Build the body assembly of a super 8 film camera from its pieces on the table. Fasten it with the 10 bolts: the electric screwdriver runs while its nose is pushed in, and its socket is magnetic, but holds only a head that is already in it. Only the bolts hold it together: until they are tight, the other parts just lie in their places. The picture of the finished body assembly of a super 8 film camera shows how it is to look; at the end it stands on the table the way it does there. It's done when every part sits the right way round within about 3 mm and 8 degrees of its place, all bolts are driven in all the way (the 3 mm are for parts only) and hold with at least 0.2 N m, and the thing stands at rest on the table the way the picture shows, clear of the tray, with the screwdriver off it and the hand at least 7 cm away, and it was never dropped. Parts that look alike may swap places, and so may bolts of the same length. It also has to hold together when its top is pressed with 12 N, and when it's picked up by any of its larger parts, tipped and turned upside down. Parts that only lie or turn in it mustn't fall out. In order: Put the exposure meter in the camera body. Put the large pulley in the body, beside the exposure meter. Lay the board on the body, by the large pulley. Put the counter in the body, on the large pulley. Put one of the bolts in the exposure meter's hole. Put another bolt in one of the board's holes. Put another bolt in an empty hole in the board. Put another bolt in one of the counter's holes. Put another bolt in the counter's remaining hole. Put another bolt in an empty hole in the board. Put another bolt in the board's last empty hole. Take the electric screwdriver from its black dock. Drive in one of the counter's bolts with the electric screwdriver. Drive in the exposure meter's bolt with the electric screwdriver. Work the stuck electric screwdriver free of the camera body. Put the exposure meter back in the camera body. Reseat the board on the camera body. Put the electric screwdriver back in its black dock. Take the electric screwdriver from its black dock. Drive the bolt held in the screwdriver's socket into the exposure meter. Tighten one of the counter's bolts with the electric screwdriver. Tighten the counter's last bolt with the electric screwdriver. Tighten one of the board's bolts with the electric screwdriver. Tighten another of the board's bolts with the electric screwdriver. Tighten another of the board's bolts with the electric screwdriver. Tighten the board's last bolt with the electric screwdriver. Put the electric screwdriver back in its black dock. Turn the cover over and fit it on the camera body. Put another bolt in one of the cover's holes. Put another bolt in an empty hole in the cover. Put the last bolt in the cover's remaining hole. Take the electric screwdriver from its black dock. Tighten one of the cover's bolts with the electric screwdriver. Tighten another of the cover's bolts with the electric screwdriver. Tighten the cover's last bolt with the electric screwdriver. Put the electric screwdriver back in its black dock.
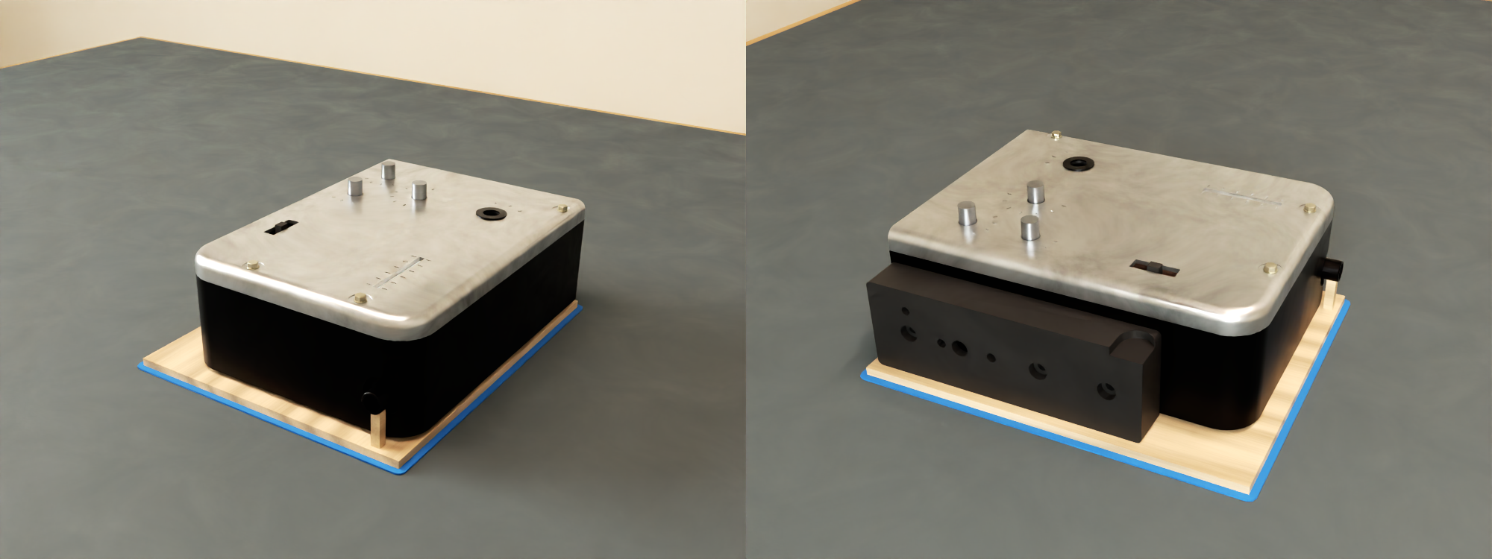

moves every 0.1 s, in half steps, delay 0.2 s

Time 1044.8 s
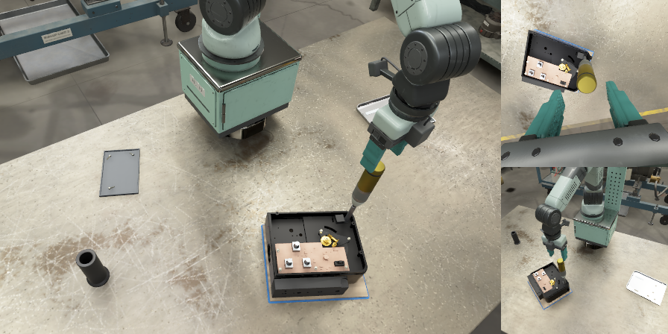C553 R569630354503600503582495557060e539536420

hold
hold
hold
hold
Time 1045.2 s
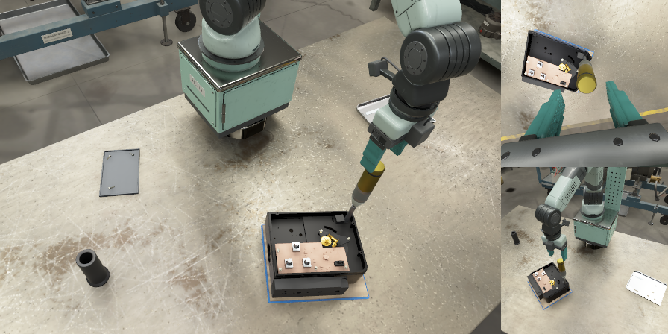C553 R569630354503600503582495557060e539536420

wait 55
R500502500
R501504502
R502514503
R504526502498500501500
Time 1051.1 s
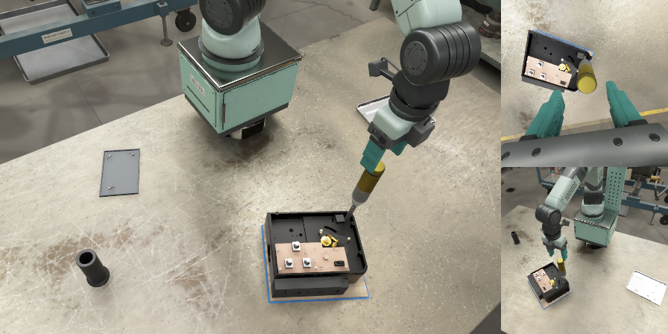C553 R569630354503600503582495557060e539536420

R504542502
R506554506
R503562505501500502500
R502566503499500503490
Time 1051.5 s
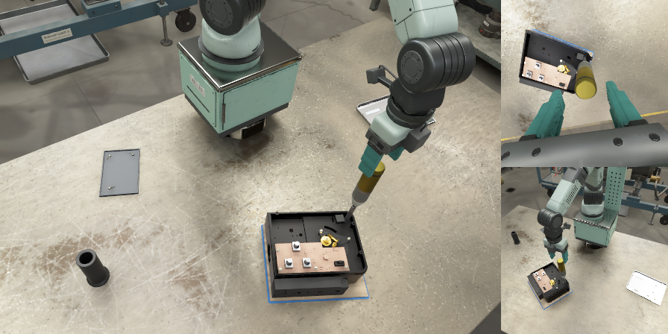C553 R570636355503600503582496557060e541537419

R501562502
R501552502499500498487
R500536500
R501524502
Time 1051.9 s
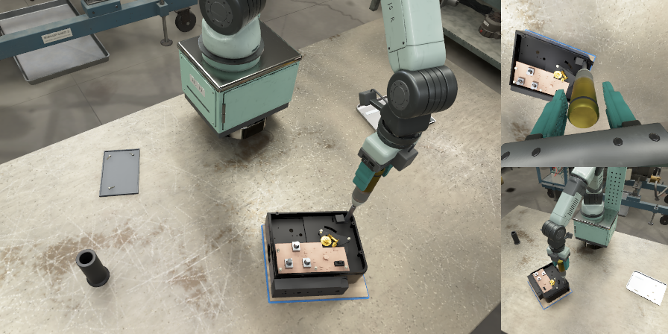C553 R571651356501600503582497557045e547543414

R502512499
R500504500500500500460
R500500500500500500460
R501500502500500500490
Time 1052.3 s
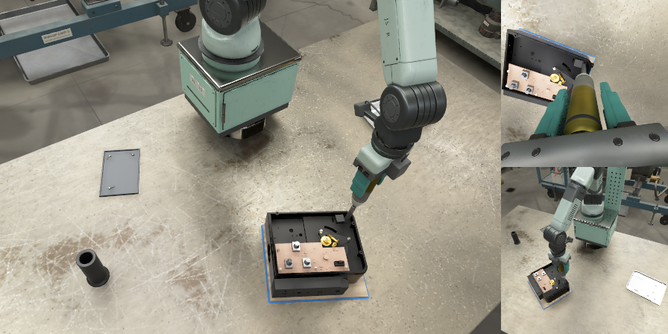C553 R571656356502600503582497557045e547544413

R501500502502500499490
R500500500502500499490
hold
hold
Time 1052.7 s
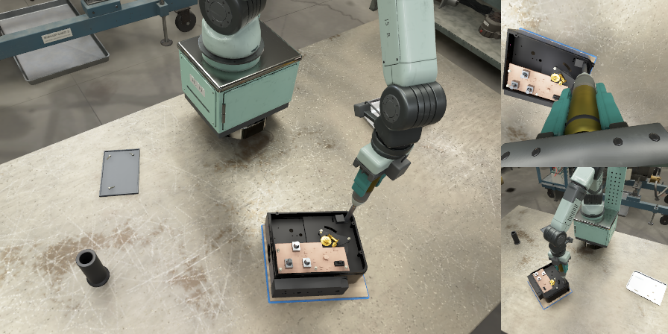C553 R571656356502600502582497557034e548544413

hold
hold
hold
hold
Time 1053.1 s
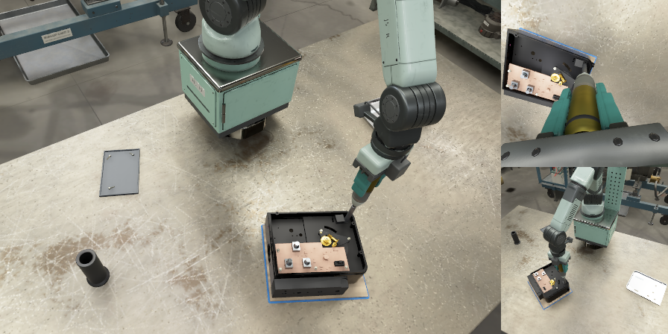C553 R571656356502600502582497557034e547544413

hold
hold
R501500502
hold
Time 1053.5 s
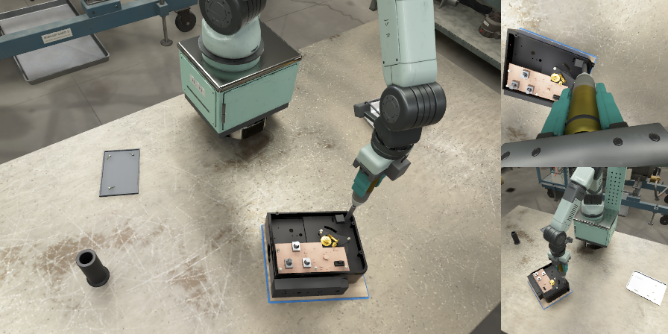C553 R571656356502600502582497557034e548544413

Re465490474
hold
hold
hold
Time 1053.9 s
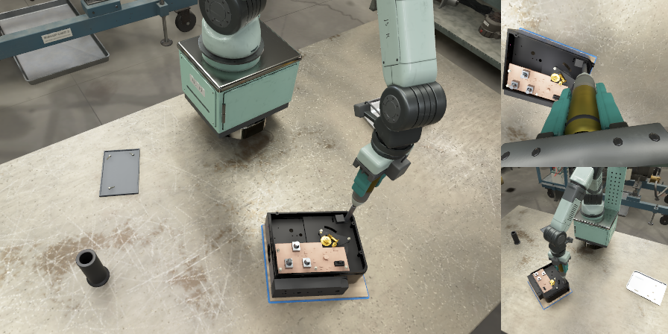C553 R571656356502600502582497557034e543543410

hold
hold
hold
hold
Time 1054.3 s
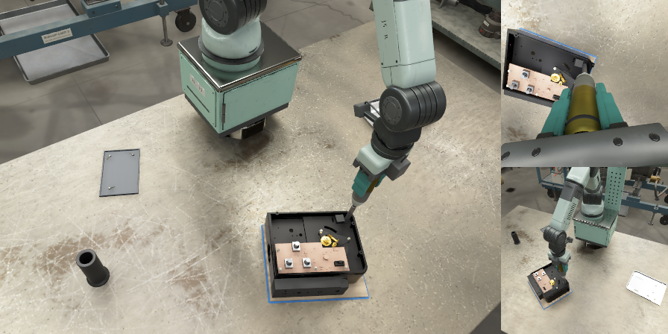C553 R571656356502600502582497557034e543543410

hold
hold
hold
hold
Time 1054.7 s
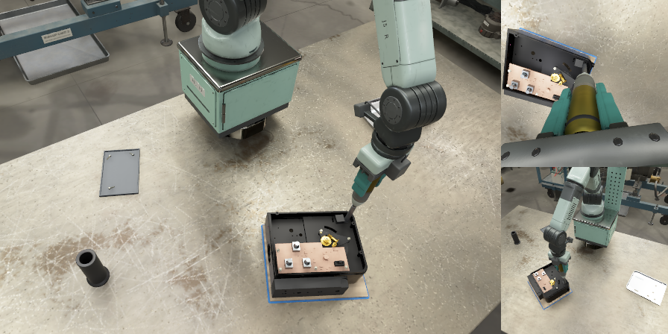C553 R571656356502600502582497557034e543543410

hold
hold
hold
hold
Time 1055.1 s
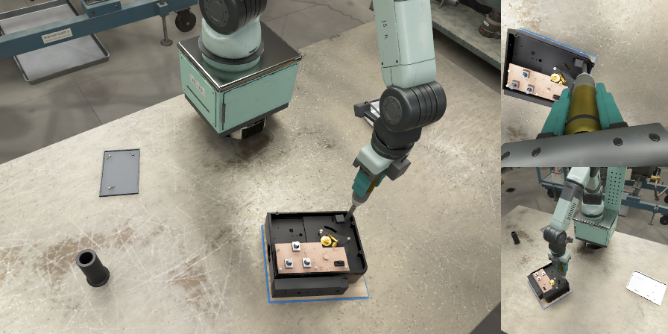C553 R571656356502600502582497557034e544543410

hold
hold
hold
hold
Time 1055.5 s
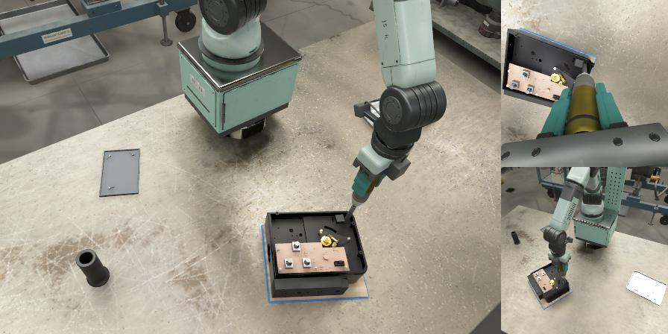C553 R571656356502600502582497557034e544543410

hold
hold
hold
hold
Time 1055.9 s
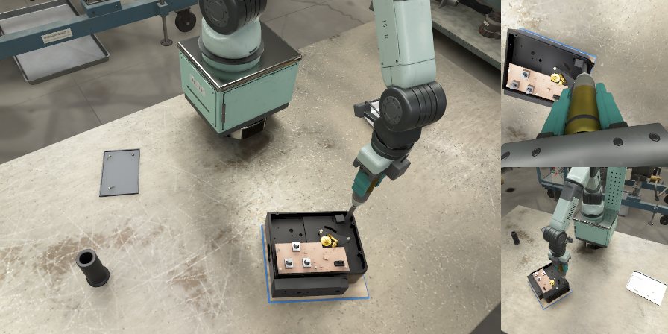C553 R571656356502600502582497557034e543543410

hold
hold
hold
hold
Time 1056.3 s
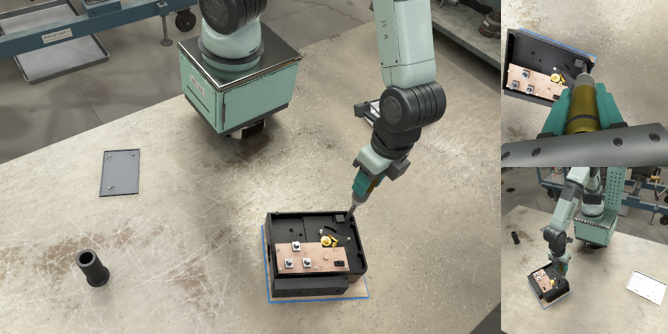C553 R571656356502600502582497557034e543543410

hold
hold
hold
hold
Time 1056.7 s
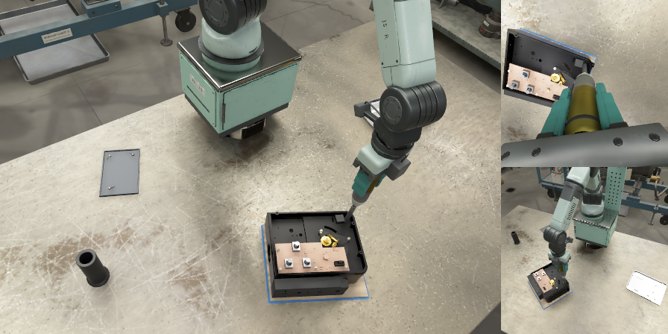C553 R571656356502600502582497557034e544543410

hold
hold
hold
hold
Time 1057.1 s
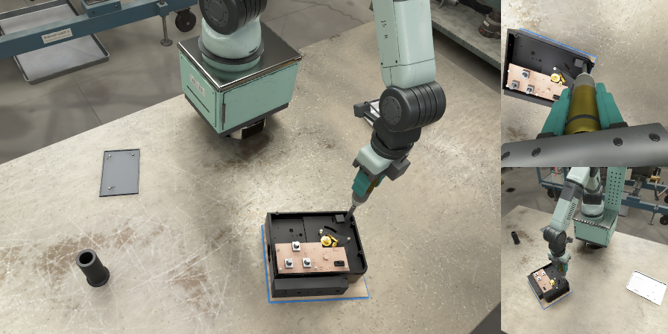C553 R571656356502600502582497557034e543543410

hold
hold
hold
hold
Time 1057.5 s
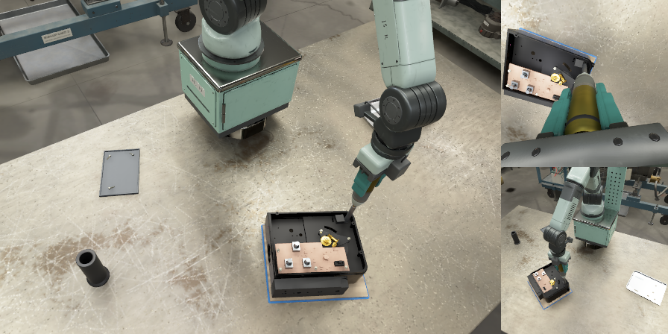C553 R571656356502600502582497557034e543543410

hold
hold
hold
hold
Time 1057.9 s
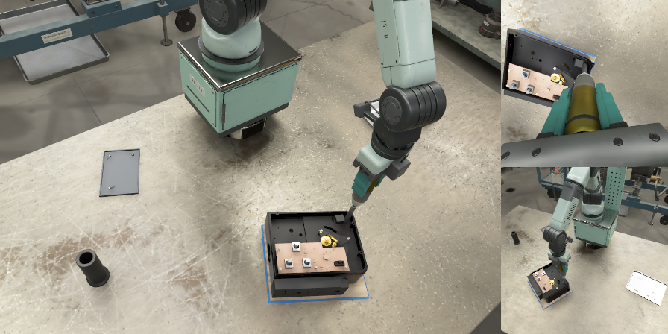C553 R571656356502600502582497557034e543543410

hold
hold
hold
hold
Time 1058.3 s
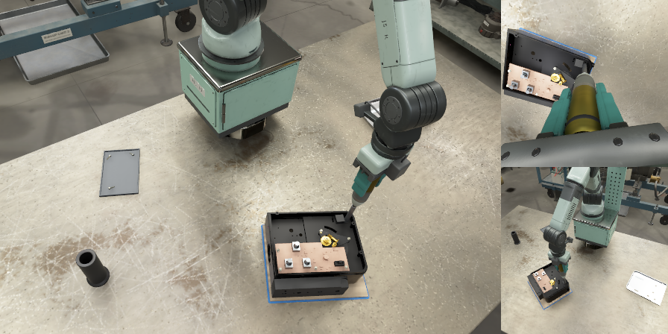C553 R571656356502600502582497557034e543543410

hold
hold
hold
hold
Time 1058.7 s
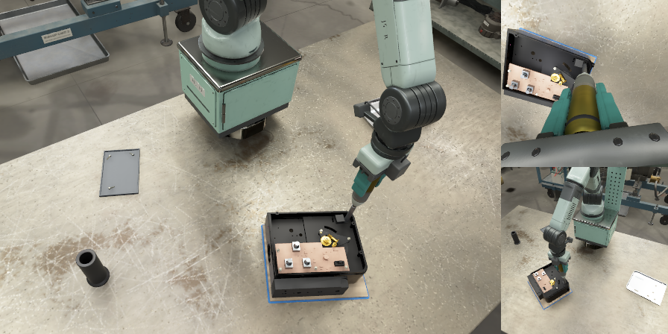C553 R571656356502600502582497557034e543543410

hold
hold
hold
hold
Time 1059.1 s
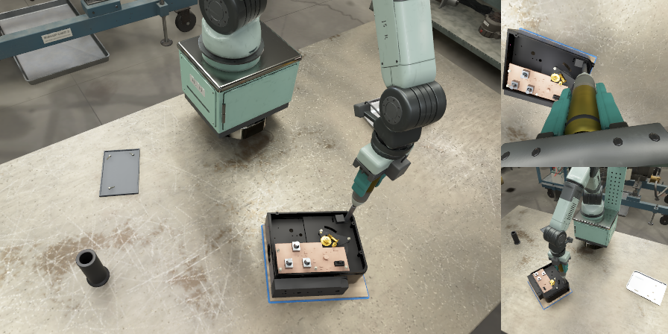C553 R571656356502600502582497557034e544543410

hold
hold
hold
hold
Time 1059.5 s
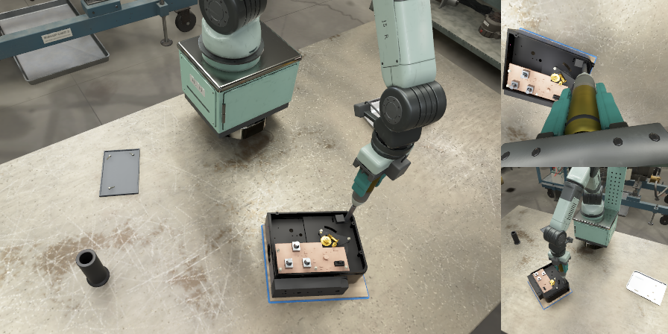C553 R571656356502600502582497557034e543543410

hold
hold
hold
hold
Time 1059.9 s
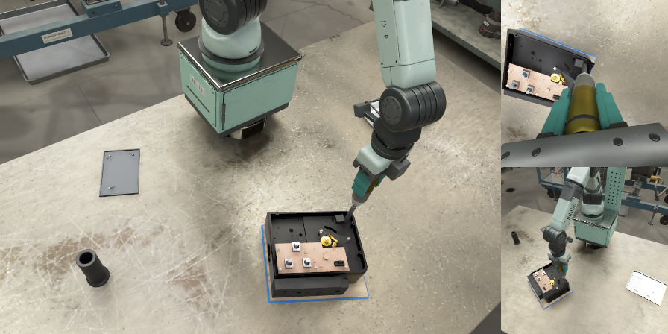C553 R571656356502600502582497557034e543543410

hold
hold
hold
hold
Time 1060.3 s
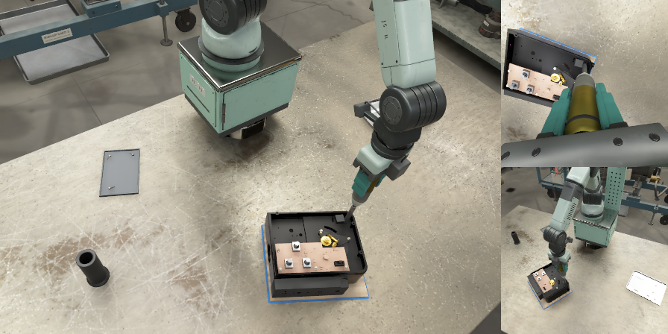C553 R571656356502600502582497557034e543543410

hold
hold
hold
hold
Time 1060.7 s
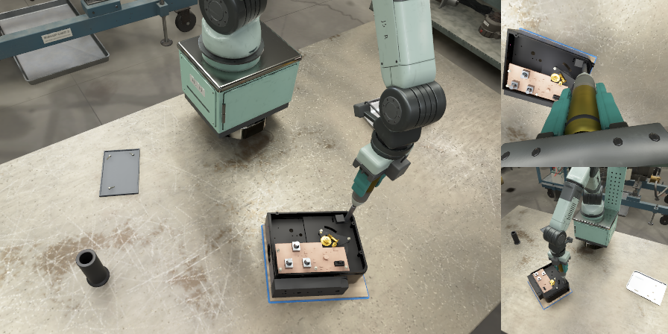C553 R571656356502600502582497557034e543543410

hold
hold
R500498500500500500500
hold
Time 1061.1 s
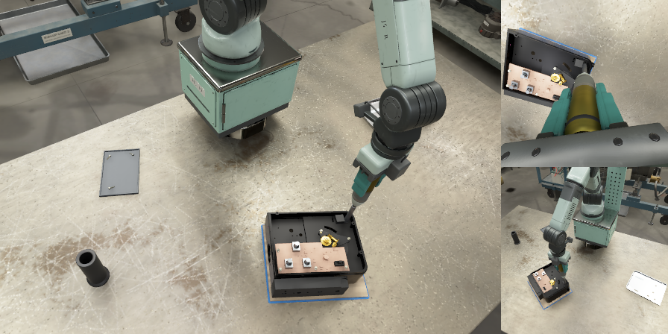C553 R571656356502600502582497557034e543543410

R499498498501500502500
hold
hold
hold
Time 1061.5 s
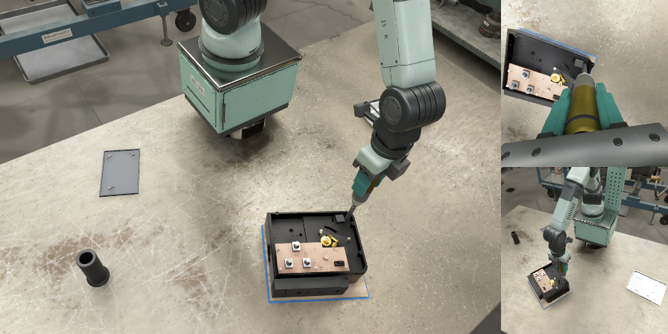C553 R571656356502600502582497557034e543543410

hold
hold
hold
hold
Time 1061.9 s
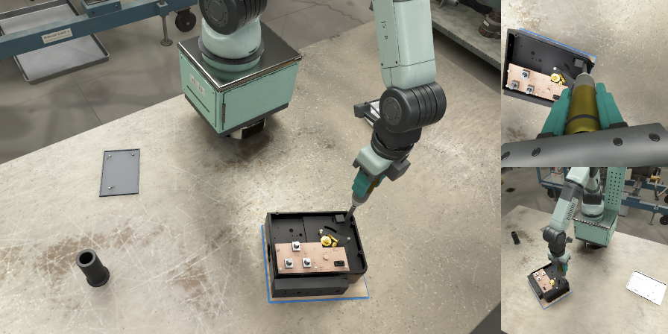C553 R571656356502600503582497557034e543543410

hold
hold
hold
hold
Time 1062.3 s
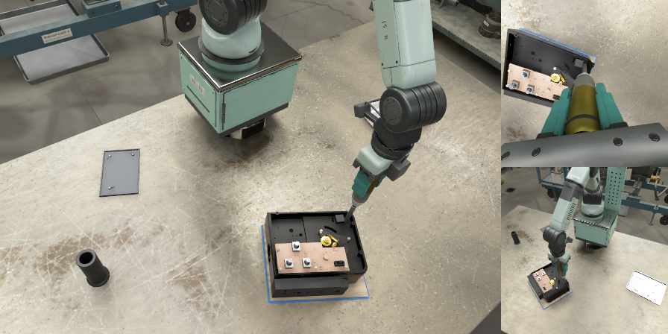C553 R571656356502600503582497557034e543543410

hold
hold
hold
hold
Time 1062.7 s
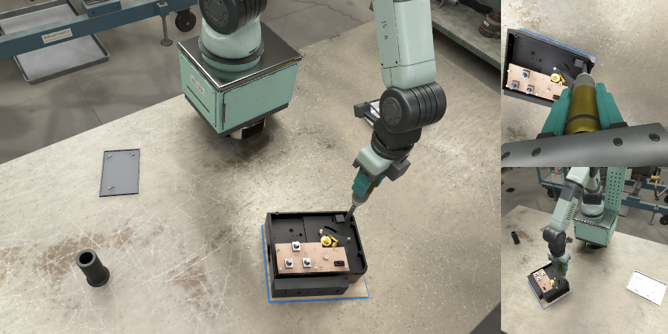C553 R571656356502600503582497557034e543543410

hold
hold
hold
hold
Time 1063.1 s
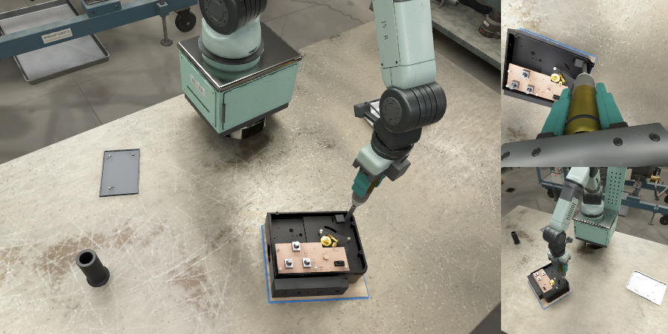C553 R571656356502600503582497557034e543543410

hold
hold
hold
hold
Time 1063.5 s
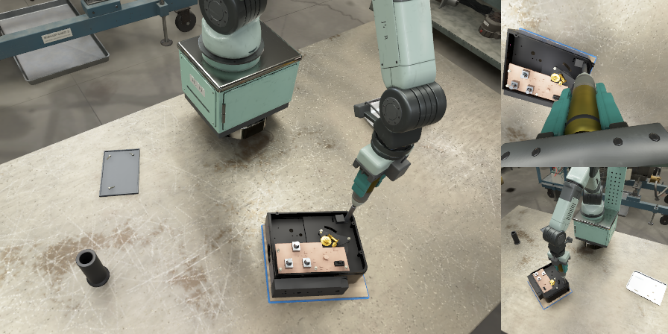C553 R571656356502600503582497557034e543543410

hold
hold
hold
hold
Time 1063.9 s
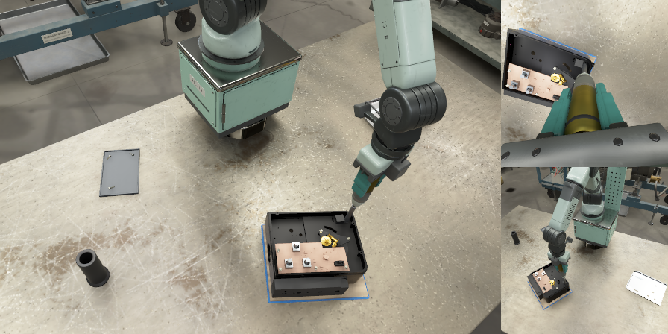C553 R571656356502600503582497557034e543543410

hold
hold
hold
hold
